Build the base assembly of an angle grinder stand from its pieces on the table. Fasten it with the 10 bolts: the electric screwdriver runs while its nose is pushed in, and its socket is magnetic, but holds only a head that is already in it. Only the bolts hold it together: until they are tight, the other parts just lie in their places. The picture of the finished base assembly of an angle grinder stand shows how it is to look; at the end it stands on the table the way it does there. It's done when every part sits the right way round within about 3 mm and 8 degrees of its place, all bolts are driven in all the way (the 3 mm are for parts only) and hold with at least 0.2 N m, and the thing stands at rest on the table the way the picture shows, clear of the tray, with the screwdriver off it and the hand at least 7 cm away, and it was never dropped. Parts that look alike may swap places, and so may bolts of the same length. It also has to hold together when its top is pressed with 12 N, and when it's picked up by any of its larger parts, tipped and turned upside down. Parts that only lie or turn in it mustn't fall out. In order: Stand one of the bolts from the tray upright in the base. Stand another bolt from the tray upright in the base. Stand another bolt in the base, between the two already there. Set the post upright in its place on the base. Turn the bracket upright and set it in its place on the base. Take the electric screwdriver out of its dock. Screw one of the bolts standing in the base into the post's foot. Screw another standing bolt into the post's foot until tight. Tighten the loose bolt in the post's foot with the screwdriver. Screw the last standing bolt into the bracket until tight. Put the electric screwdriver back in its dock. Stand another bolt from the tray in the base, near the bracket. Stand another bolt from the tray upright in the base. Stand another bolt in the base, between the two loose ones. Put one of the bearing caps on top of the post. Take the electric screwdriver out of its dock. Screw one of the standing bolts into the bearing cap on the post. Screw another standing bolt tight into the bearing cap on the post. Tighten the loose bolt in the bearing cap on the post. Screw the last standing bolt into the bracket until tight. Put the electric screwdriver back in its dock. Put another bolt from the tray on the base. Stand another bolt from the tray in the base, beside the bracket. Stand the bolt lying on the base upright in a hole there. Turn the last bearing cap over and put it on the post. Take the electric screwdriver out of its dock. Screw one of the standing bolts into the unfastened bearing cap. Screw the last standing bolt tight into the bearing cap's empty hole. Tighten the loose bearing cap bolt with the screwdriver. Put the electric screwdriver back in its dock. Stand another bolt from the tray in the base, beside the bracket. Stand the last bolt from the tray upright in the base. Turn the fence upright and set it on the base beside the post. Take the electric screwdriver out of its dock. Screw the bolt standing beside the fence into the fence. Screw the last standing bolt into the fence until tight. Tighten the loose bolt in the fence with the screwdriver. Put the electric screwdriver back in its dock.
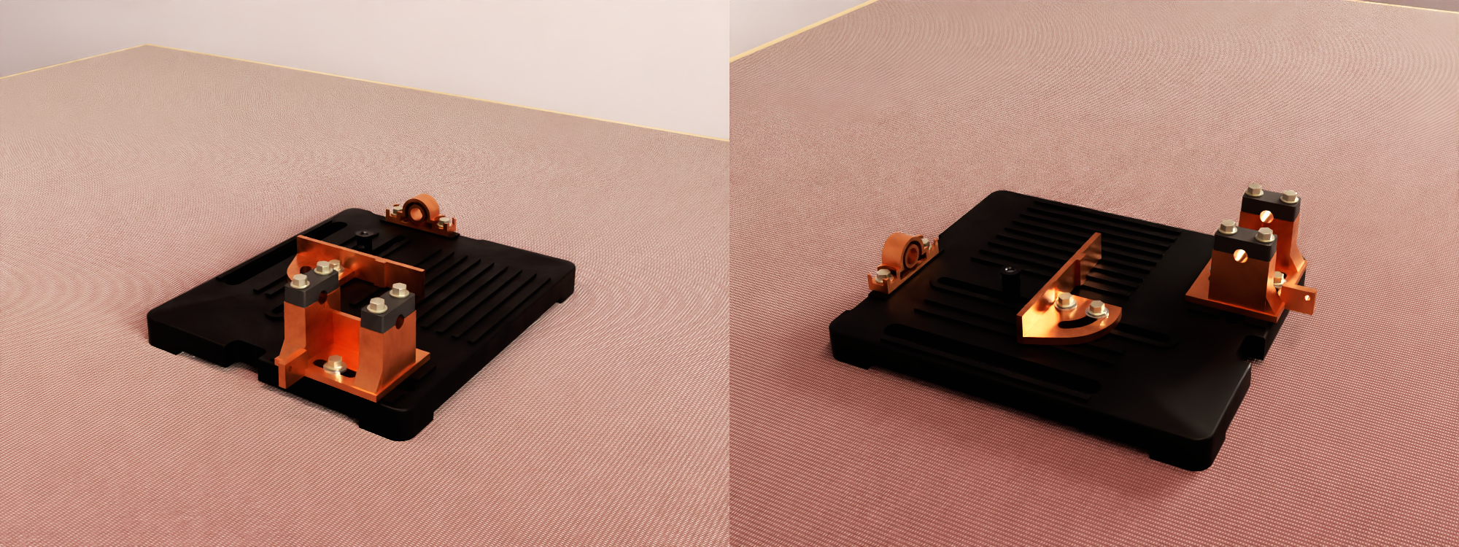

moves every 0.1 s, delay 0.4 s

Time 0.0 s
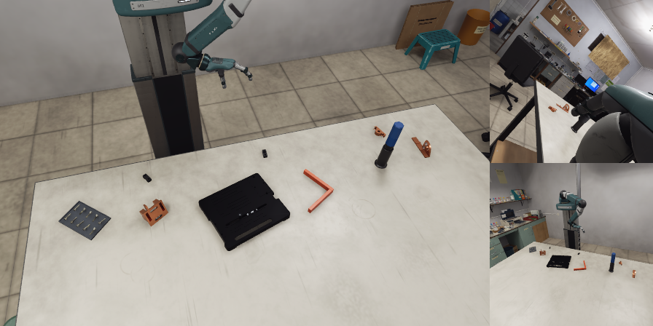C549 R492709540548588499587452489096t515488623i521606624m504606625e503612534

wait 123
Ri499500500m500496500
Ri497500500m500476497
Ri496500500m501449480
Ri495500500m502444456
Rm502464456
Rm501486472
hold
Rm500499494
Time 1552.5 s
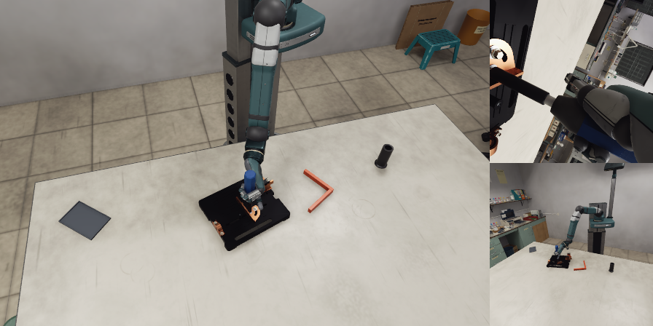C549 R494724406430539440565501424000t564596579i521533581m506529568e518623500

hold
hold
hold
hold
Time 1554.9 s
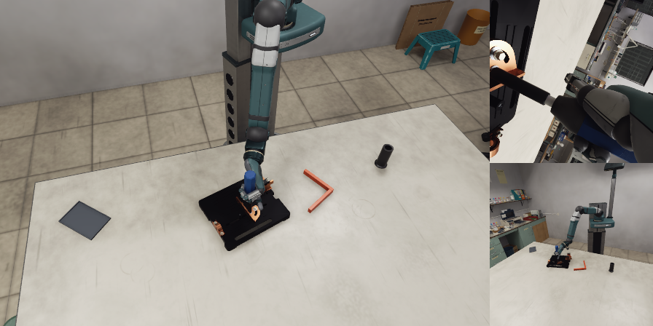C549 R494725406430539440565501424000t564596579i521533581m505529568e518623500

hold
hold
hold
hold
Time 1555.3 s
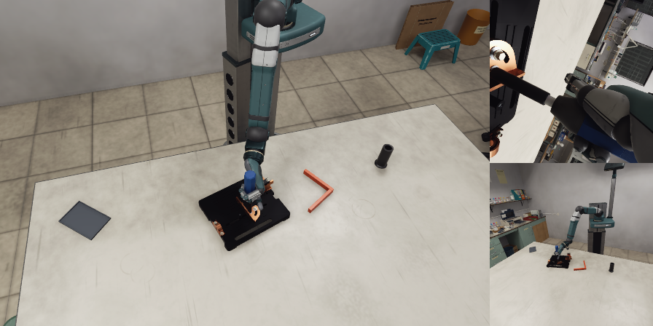C549 R494725406430539440565501424000t564596579i521533581m505529568e518623500

hold
R499501501
R498499501
R498495500
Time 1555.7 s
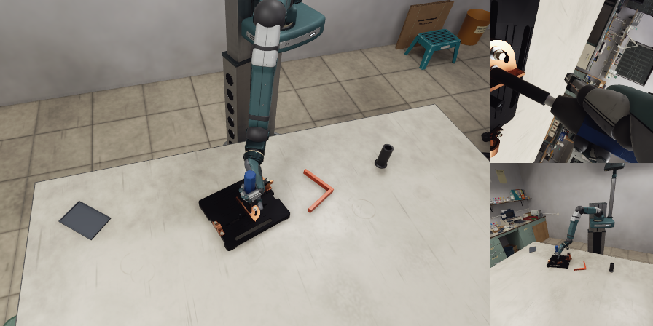C549 R494725406430539440565501424000t564596579i521533581m505529568e518623500

R499491500
R499485500i500500489
R499480500
R500483501
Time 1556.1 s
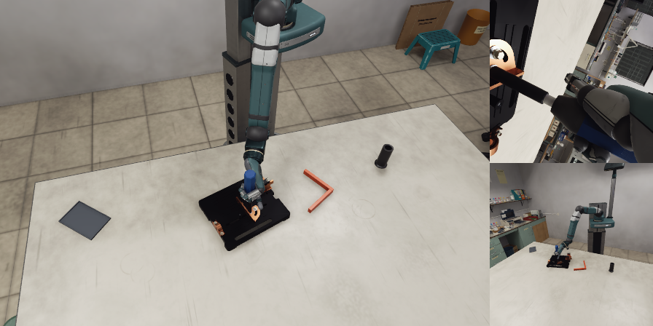C549 R493724406430539441565501424000t564596579i521533581m505529568e518622501

R500490500i501500489
R500496500
R500498500
hold
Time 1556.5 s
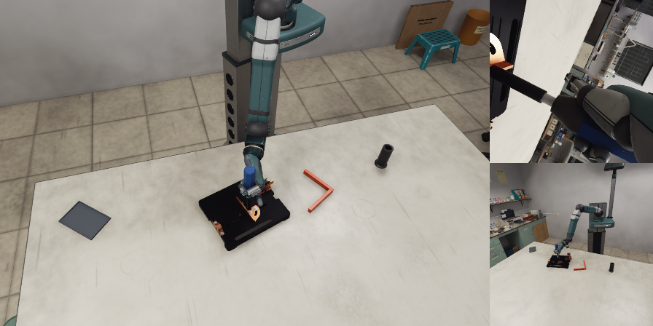C549 R493718406430538440565500424000t565596579i521532581m506529568e518618502

hold
hold
hold
hold
hold
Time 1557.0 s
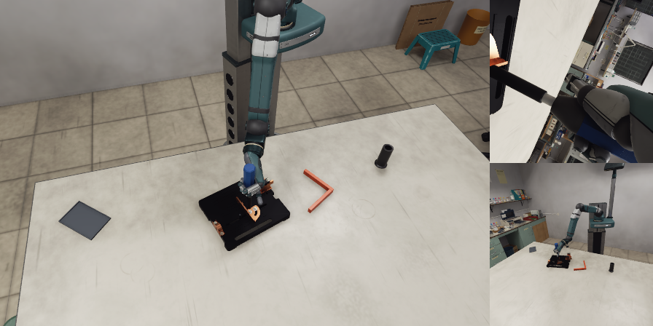C549 R493717406429538440565501424000t565596579i521532581m506529568e518617502

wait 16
R503499502
R508499504501499500500
R512501505501498500500
R514505505501498500500
R511508505
R507508503501499499500
R503505502
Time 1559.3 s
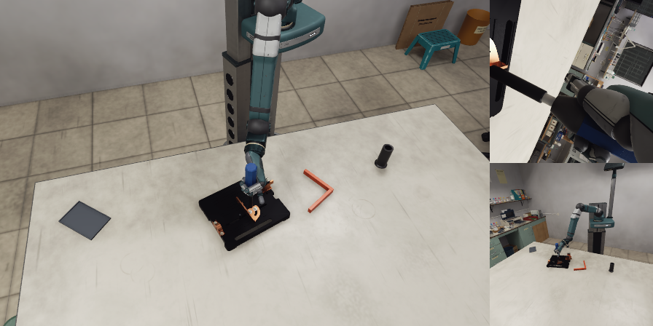C549 R496717407430538439566501425000t565596579i521532581m506529568e519616502

hold
hold
hold
hold
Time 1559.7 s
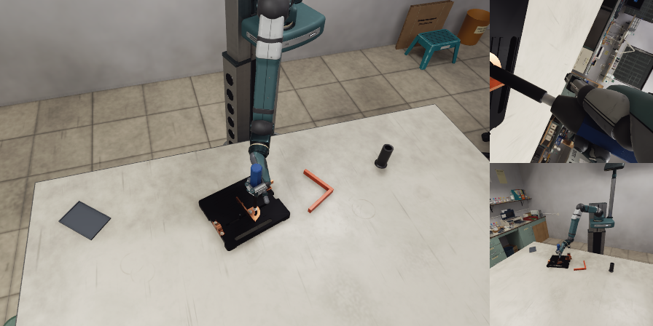C549 R499721408431539439567502426000t565596579i521532581m506529568e521618502

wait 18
R501501500
R501504500
R501506500
R500505500
R500504501
hold
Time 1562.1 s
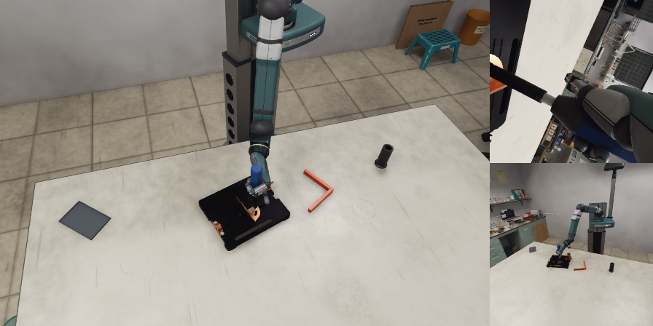C549 R499722408431539439567502426000t565596579i521532581m506529568e521619501

R501501500500500500500
R501502501
R501503500
hold
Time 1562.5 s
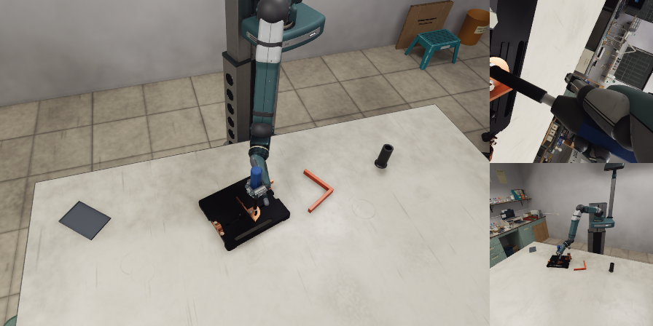C549 R498723408431539439567502426000t564596579i521532580m506528568e520620501

R500503500
Ri501500489
hold
hold
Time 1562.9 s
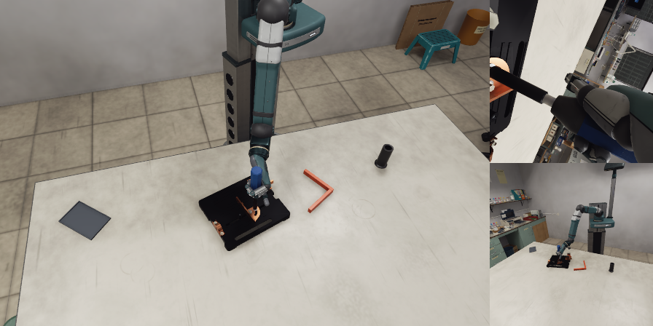C549 R499724408431539439567502426000t564596579i521532580m505528567e520620501

hold
hold
hold
Ri501500489
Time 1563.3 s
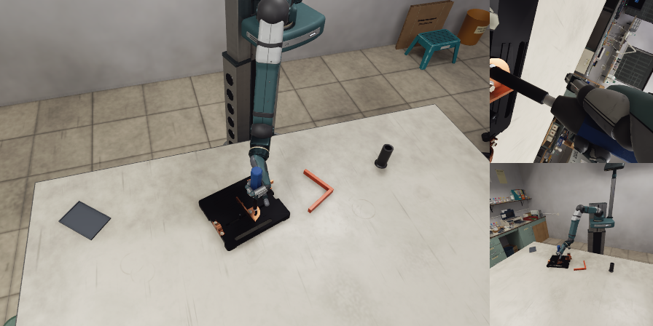C549 R499724408431539439567502426000t564596579i521532580m505528567e520621501

hold
hold
Ri501500488
hold
